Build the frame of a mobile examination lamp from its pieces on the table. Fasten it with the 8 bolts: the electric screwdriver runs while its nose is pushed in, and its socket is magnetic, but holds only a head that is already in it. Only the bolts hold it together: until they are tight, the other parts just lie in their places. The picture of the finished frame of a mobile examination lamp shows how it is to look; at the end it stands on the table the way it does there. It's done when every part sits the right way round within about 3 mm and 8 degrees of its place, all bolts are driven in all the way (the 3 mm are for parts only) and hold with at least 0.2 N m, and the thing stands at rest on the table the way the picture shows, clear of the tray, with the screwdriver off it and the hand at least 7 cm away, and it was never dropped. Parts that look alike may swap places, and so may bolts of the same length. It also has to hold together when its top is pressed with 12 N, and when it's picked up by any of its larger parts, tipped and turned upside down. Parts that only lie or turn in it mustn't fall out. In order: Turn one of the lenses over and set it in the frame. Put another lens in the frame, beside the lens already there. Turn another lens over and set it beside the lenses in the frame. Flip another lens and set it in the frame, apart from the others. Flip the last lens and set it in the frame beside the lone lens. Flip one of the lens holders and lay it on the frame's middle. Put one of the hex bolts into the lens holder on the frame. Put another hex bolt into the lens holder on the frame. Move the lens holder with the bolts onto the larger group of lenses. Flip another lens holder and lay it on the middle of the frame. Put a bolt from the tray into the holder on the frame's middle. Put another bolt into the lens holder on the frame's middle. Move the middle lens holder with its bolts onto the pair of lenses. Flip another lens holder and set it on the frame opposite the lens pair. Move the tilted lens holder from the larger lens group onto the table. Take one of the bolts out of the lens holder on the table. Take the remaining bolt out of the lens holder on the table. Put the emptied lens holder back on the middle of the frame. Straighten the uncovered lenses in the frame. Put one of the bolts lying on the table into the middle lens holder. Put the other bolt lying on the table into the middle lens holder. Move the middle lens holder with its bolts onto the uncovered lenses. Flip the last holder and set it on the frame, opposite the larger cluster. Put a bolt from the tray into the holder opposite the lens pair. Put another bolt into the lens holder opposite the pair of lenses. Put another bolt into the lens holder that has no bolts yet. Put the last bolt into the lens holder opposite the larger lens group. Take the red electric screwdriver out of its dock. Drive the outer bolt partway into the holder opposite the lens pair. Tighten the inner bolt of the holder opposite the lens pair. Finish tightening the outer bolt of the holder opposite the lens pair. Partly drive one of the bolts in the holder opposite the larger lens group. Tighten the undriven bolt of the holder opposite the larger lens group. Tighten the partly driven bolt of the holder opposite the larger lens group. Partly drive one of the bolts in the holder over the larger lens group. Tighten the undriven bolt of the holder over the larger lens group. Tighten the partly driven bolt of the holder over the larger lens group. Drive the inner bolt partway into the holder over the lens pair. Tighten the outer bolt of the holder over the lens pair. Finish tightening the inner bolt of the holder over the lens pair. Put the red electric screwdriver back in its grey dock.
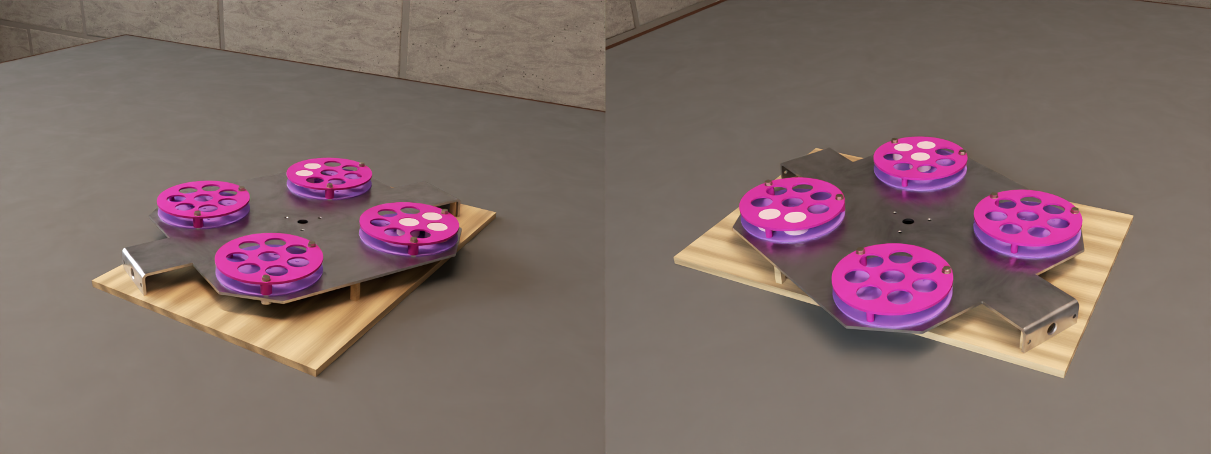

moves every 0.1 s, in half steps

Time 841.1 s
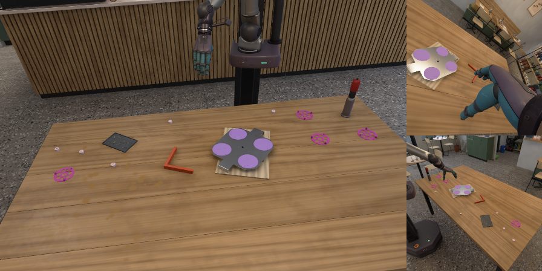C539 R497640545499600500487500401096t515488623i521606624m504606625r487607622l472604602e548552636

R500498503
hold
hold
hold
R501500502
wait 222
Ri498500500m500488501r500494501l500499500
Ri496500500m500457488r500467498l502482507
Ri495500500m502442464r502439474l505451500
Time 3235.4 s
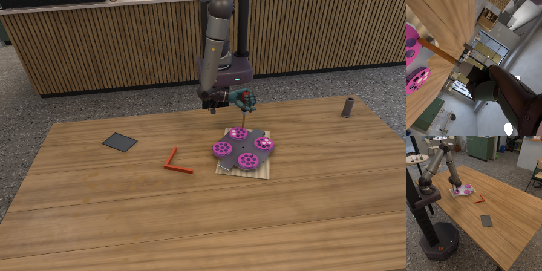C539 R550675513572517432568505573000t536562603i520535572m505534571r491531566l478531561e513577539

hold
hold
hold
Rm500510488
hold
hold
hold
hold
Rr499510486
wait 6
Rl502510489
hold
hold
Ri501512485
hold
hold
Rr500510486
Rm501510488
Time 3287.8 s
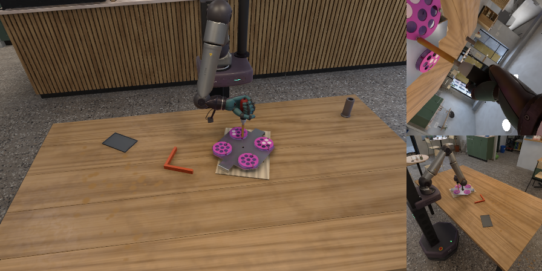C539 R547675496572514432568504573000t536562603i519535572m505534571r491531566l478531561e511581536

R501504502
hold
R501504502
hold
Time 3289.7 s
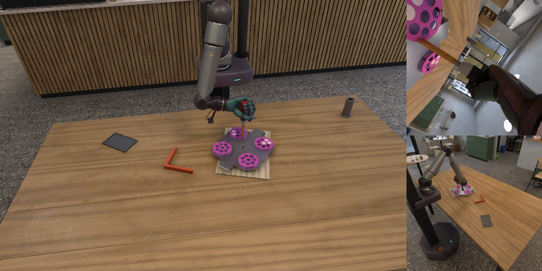C539 R547676496572516432568504573000t536562603i520535572m506534571r491531566l478531561e511581535

hold
Rl501509488
Rr499510486
R500502503
Rm500510487
R501504502l502510489
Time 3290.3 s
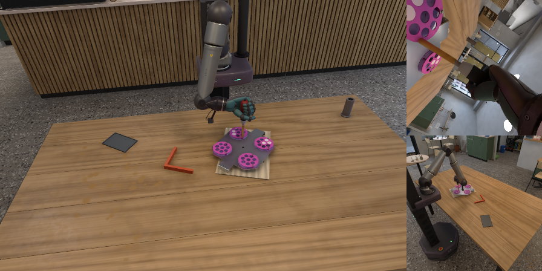C539 R548676496572516432568504573000t536562603i520535572m505534571r491531565l478530561e511581535

hold
hold
hold
R498502501
Rr500510486
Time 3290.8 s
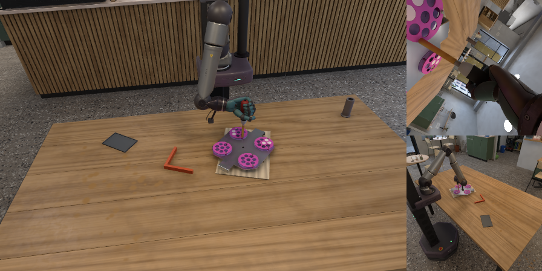C539 R548676496572516432568504573000t536562603i520535572m505534571r491531565l478530561e511581535

hold
hold
hold
R501502502
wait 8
Ri500511484
hold
Rr499510486
hold
Rl503510489
hold
hold
hold
Rm500510488
hold
Rl502510490
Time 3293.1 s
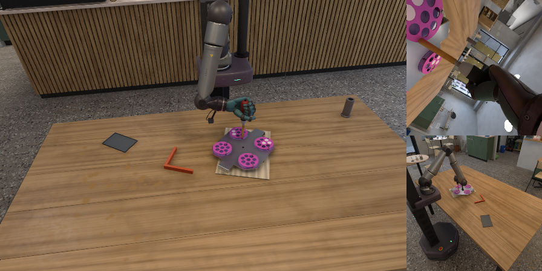C539 R548676496572516432568504573000t536562603i519535572m505534571r491531566l478531561e511581535

Ri501511484
hold
hold
hold
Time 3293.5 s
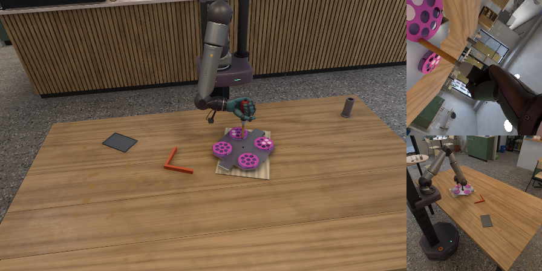C539 R548676496572516432568504573000t536562603i520535572m506534571r491531566l478531561e511581535

Rr500510486
Rl502510489
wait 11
Rr499510486
hold
hold
hold
hold
hold
hold
hold
Rl501510489
Rm501510487
hold
hold
hold
hold
Rm500510487r500510486
hold
hold
hold
hold
hold
hold
hold
hold
hold
Rl502510488
hold
hold
hold
hold
hold
Rr499510486
Rl502510489
hold
hold
hold
hold
hold
hold
hold
hold
hold
Ri501512485
hold
hold
hold
hold
R500502503
R498498504
R496494505
R496490505
R496484505
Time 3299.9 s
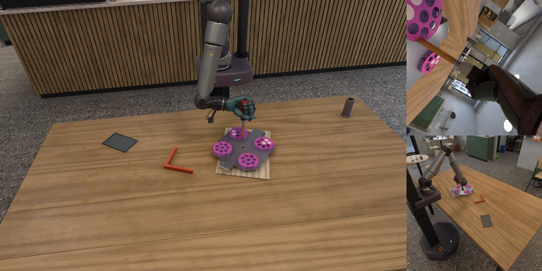C539 R547675496572516432568504573000t536562603i520535572m506534571r491531566l478531561e511581536

R496478505
R498470504m500510488
R497470502i501511484
R498472501
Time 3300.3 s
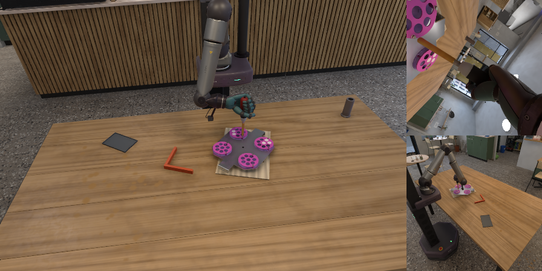C539 R547673497572515432568504573000t536562603i520535572m506534571r491531566l478531561e511579538

R500476500
R498480501
R498486501
hold
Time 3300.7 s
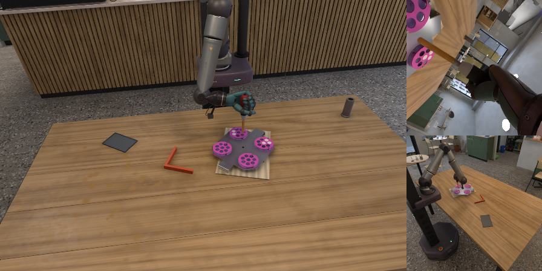C539 R547669496572514432568504573000t536562603i520535572m506534571r491531566l478531561e511576540

hold
hold
hold
Rl502510490
Ri500511484
R500498503
Rm500510487
hold
hold
Rr500510487l502510489
hold
hold
Ri501511484r500510486
hold
hold
hold
Rr499510486
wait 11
Rr499510485
Ri501511483
hold
Rl501510489
hold
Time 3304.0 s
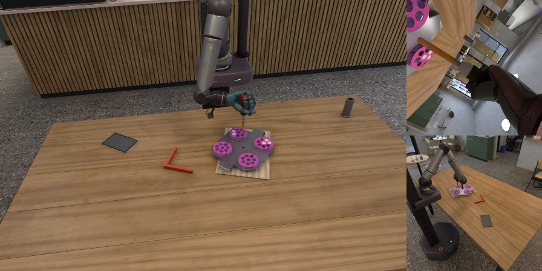C539 R547669497572514432568504573000t536562603i519535572m505533571r491531566l478531561e511576540

hold
hold
hold
hold
hold
Ri500511484
hold
hold
hold
hold
hold
hold
hold
Rm500509486
Rr500510485
hold
Ri501511484
Rm500510487l502510488
hold
hold
hold
hold
Rr499510486l502510489
hold
hold
hold
hold
Rm500510488
hold
hold
hold
hold
Rl502510490
hold
hold
hold
Rm501510488
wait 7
Rm500510487
hold
hold
hold
hold
Rr500510487
hold
hold
hold
hold
hold
Rm499510487r499510486
hold
hold
hold
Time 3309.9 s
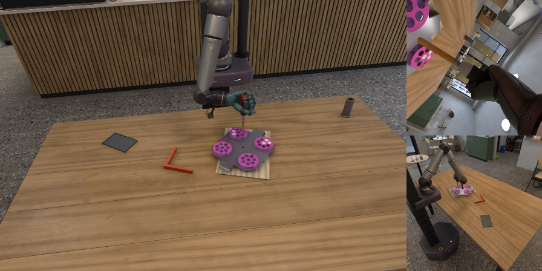C539 R547669497572514432568504573000t536562603i520535572m506534571r491531566l478531561e511576540

hold
hold
Rm500510488
hold
hold
Rm501510487
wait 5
R501498502
R510496500
R523494501
R546492502m500510487
R568492505
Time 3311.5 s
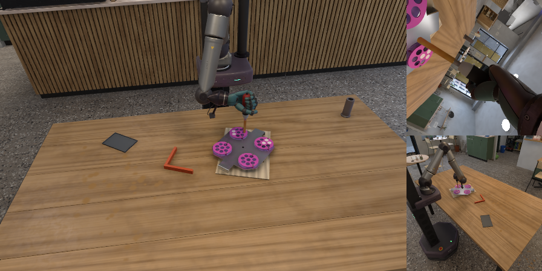C539 R550668496572514432568504573000t536562603i520535572m506534571r491531566l478531561e512576541

R594490506e546486519
R611486511
R624484514
R628484521
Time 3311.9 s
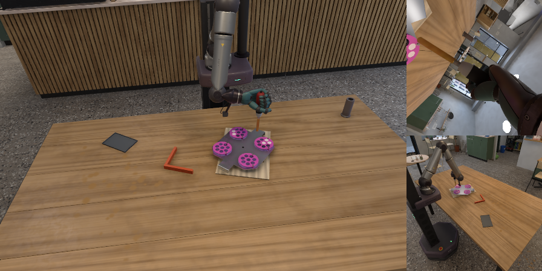C539 R564667497572514432568504573000t536562603i520535572m506534571r491531566l478531561e519574544

R630484527
R629484532
R629484538
R626484544
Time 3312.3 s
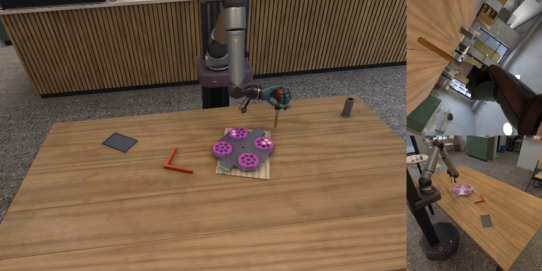C539 R587665501572514432568504573000t536562603i520535572m506534571r491531566l478531561e527571548

R625484550r500510485
R623484557
R620484564
R619484569
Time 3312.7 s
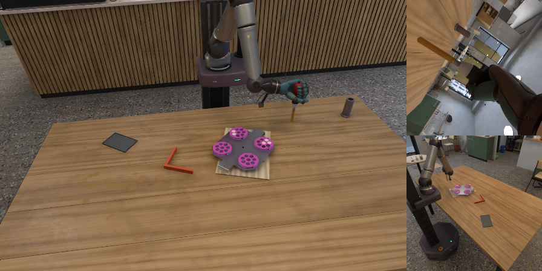C539 R605663507572514432568504573000t536562603i520535572m506534571r491531566l478531561e534570553

R616484574
R612484577l501510489
R610484581
R607484583r499510486
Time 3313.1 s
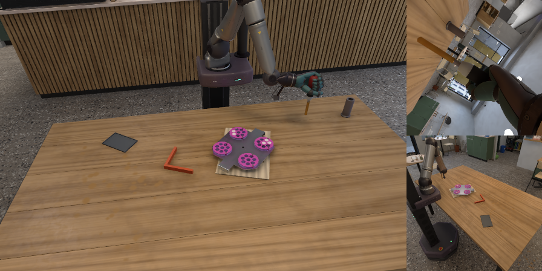C539 R624661518572514432568504573000t536562603i520535572m506534571r491531566l478531561e541569558

R605484590
R600484598
R597486603
R592486604
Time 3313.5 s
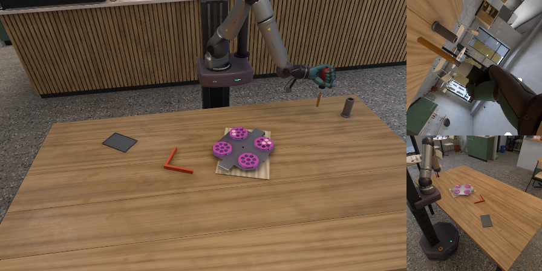C539 R643659533572514432568504573000t536562603i520535572m506534571r491531566l478531561e548569564

R589486606
R584486609
R581486612m499510487
R573488608
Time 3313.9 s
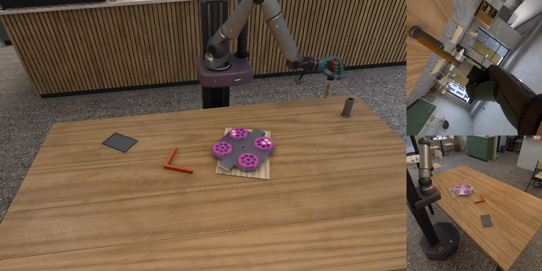C539 R655657547572514432568504573000t536562603i520535572m506534571r491531566l478531561e555570570

R562488596
R549490581i500512484
R536490560m500510487
R523492542
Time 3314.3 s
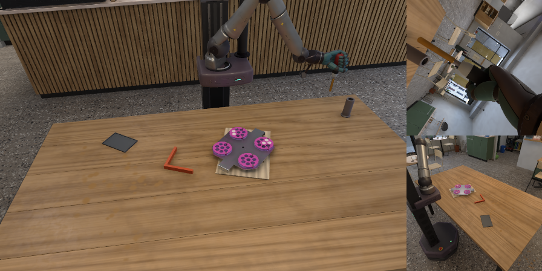C539 R666656563572514432568504573000t536562603i519535572m505534571r491531566l478531561e560571577

R512494523
hold
Rl502510489
hold
Rm501510487
